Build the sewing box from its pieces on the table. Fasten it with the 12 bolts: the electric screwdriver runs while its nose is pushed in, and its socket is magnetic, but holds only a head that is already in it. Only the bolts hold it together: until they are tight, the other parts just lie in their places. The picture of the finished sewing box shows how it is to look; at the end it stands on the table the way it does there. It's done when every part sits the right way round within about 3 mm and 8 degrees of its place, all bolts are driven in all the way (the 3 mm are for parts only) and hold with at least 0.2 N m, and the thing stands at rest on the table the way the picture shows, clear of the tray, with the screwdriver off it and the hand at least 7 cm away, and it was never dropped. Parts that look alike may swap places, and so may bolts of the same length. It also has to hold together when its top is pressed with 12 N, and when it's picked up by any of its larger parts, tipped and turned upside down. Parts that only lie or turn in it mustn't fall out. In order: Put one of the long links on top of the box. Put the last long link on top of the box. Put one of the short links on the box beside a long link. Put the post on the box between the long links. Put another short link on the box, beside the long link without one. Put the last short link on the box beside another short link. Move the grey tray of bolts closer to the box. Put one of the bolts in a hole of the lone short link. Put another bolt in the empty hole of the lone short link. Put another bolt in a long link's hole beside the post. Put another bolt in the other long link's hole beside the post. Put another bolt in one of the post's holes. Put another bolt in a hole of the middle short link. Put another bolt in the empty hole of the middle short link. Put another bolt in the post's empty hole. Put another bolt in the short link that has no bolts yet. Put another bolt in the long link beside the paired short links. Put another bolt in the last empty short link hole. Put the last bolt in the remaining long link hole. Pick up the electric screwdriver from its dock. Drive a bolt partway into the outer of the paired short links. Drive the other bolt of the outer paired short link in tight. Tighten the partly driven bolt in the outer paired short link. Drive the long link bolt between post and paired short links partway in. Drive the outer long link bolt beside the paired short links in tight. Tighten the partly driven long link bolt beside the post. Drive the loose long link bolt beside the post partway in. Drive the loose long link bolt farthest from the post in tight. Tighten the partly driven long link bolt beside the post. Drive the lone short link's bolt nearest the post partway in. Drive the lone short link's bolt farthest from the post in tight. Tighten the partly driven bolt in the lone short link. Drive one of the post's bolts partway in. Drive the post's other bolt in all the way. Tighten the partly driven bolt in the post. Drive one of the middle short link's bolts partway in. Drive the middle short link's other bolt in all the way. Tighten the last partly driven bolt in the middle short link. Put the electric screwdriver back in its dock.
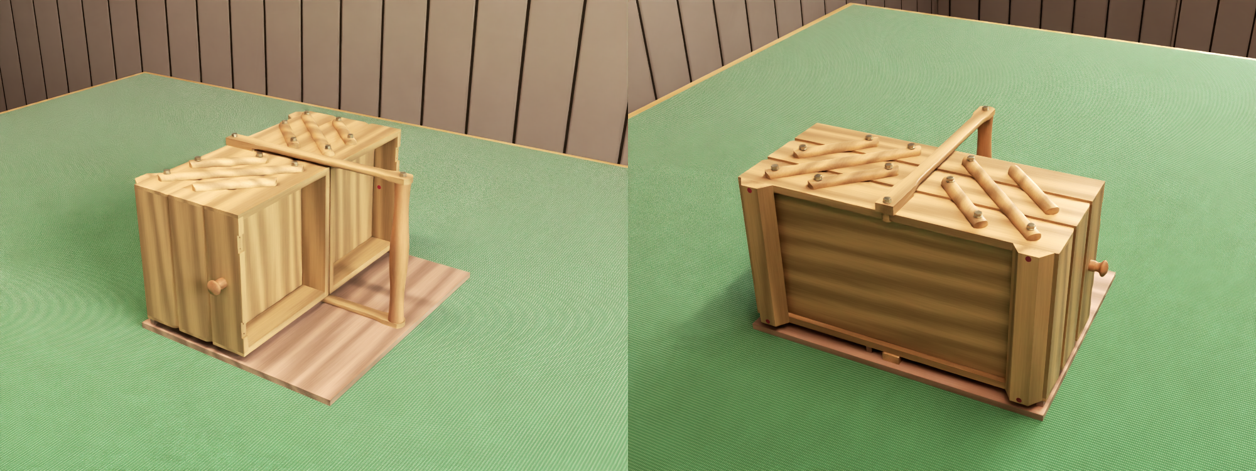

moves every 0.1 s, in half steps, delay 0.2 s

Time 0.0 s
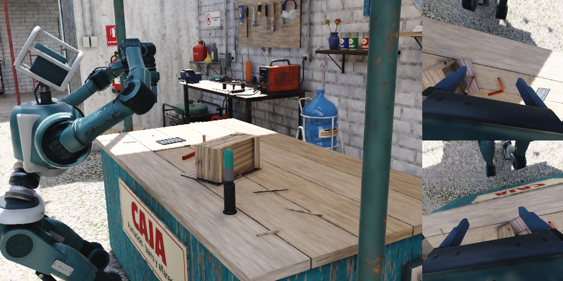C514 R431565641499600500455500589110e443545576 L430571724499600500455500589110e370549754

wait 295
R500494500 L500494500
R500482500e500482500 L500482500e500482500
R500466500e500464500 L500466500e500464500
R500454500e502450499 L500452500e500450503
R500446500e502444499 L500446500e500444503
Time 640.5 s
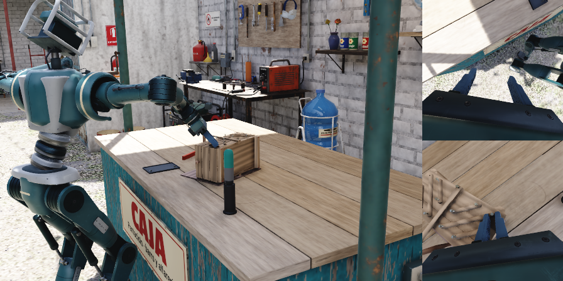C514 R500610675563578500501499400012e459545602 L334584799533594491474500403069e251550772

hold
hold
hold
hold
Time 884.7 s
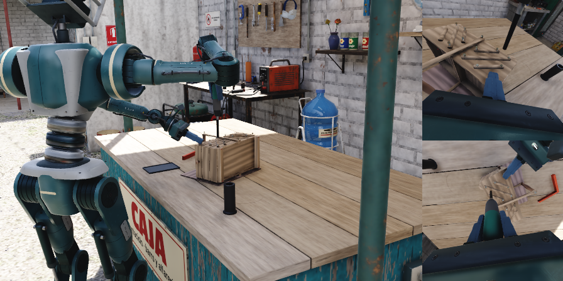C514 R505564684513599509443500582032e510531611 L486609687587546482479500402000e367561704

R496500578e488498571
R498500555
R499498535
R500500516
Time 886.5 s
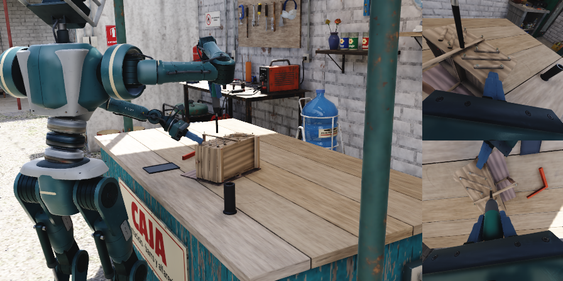C514 R504565704513599509443500582032e507532629 L486609687587546482479500402000e367561704

hold
hold
hold
hold
hold
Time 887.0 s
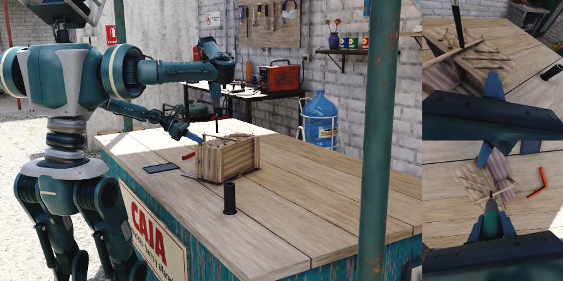C514 R504565704513599509443500582032e507532629 L486609687587546482479500402000e367561704

hold
hold
hold
hold
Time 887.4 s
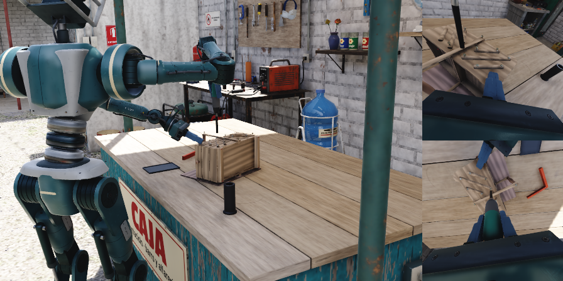C514 R504565704513599509443500582032e507532629 L486609687587546482479500402000e367561704

hold
hold
hold
hold
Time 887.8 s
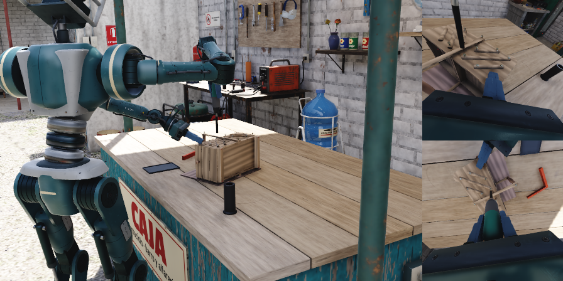C514 R504565704513599509443500582032e507532629 L486609687587546482479500402000e367561704

hold
hold
hold
hold
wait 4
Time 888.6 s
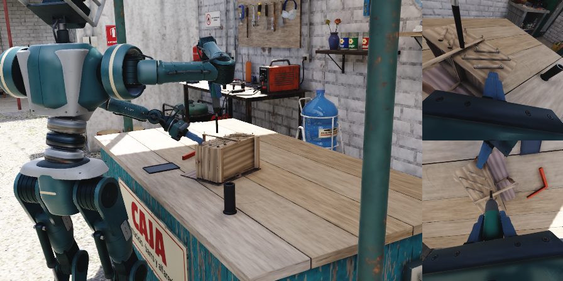C514 R504565704513599509443500582032e507532629 L486609687587546482479500402000e367561704

hold
hold
hold
hold
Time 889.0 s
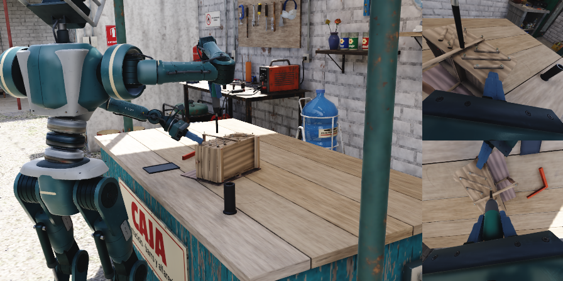C514 R504565704513599509443500582032e507532629 L486609687587546482479500402000e367561704

hold
hold
R497506500
R496512498
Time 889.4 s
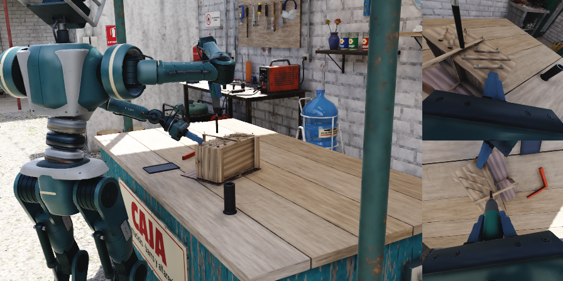C514 R504565704513599509443500582032e507532629 L486609687587546482479500402000e367561704

R496516495
R497514497
R499512498
R499506498
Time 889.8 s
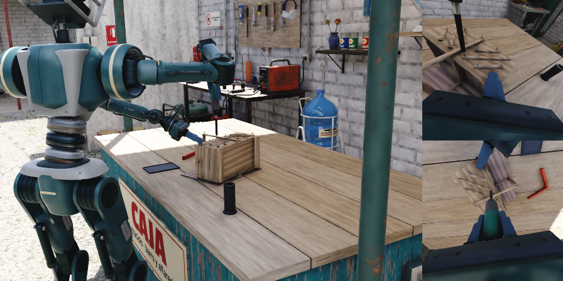C514 R503568704513599510443500582032e507533628 L486609687587546482479500402000e367561704

R499502498
R500502500
R500504500
R500504500
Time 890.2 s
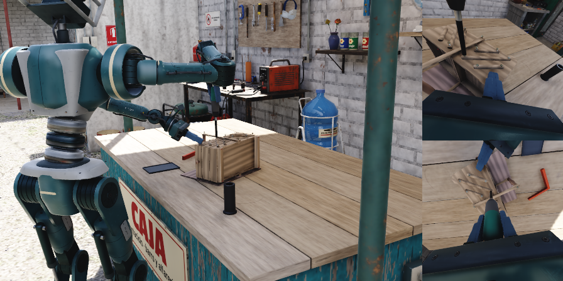C514 R503570704513599509443500582032e507533627 L486609687587546482479500402000e367561704

R500506500
R501504502
hold
R500506500
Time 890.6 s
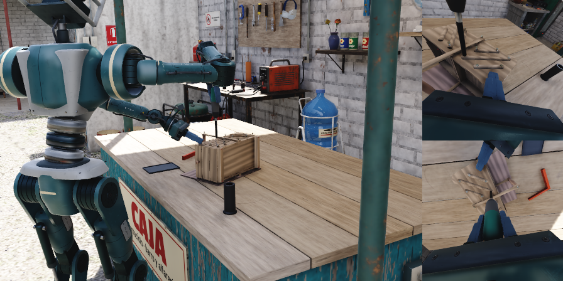C514 R503570704513599509443500582032e507534627 L486609687587546482479500402000e367561704

R500508500
R500510500
R501512502
R501512502
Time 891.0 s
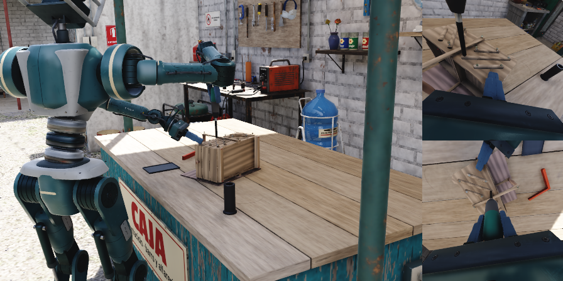C514 R503570704514599510443500582032e507534627 L486609687587546482479500402000e367561704

R501512502
hold
hold
hold
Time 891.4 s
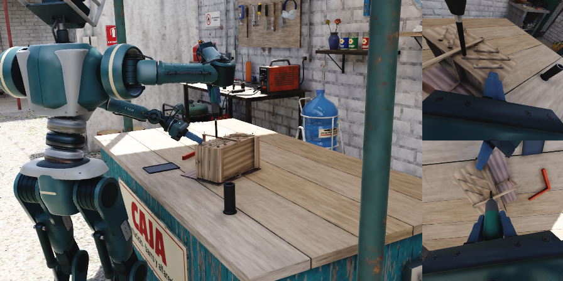C514 R503571704514599509443500582032e507534627 L486609687587546482479500402000e367561704

R500510500
hold
hold
R501512502
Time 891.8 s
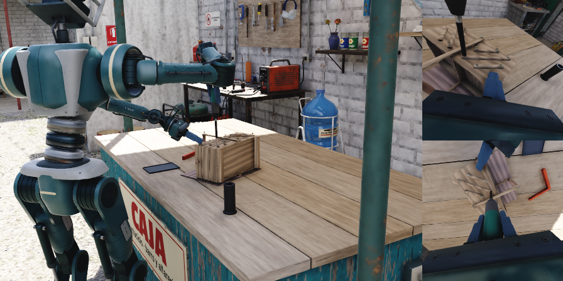C514 R503571704514599510443500582032e507534627 L486609687587546482479500402000e367561704

hold
hold
hold
hold
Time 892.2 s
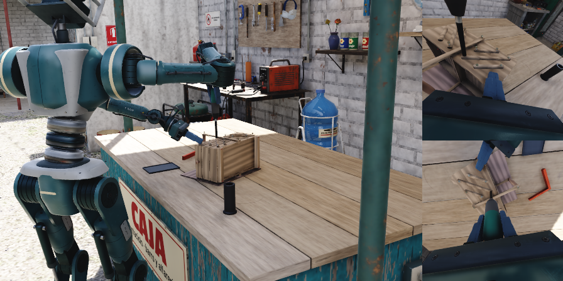C514 R503571704514599509443500582032e507534627 L486609687587546482479500402000e367561704

hold
hold
R500512500
hold
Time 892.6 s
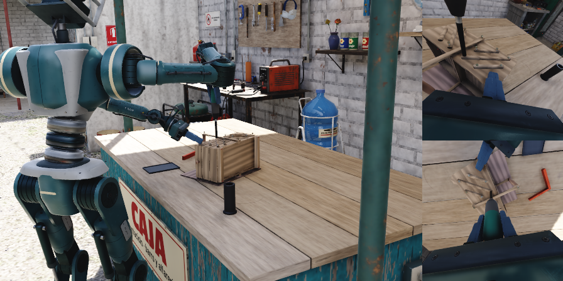C514 R503571704514599509443500582032e507534627 L486609687587546482479500402000e367561704

hold
hold
R501510502
hold
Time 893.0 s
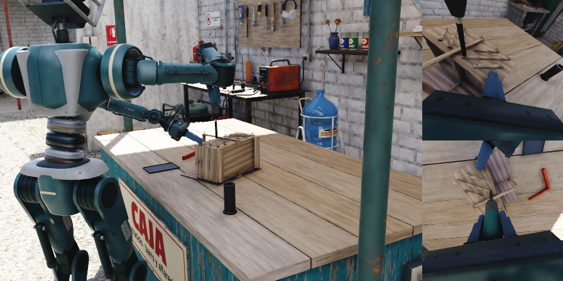C514 R503571704514599510443500582032e507534627 L486609687587546482479500402000e367561704

hold
R501512502
hold
hold
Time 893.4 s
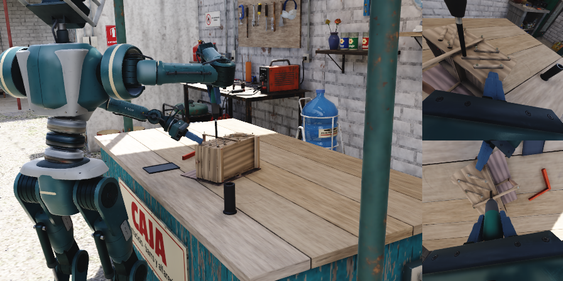C514 R503572704514599509443500582032e507534627 L486609687587546482479500402000e367561704

R500512500
hold
hold
hold
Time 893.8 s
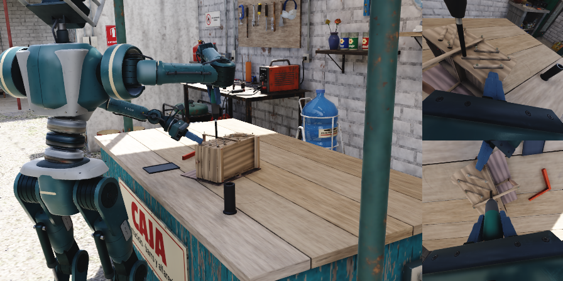C514 R503572704514599510443500582032e507534627 L486609687587546482479500402000e367561704

hold
hold
hold
hold
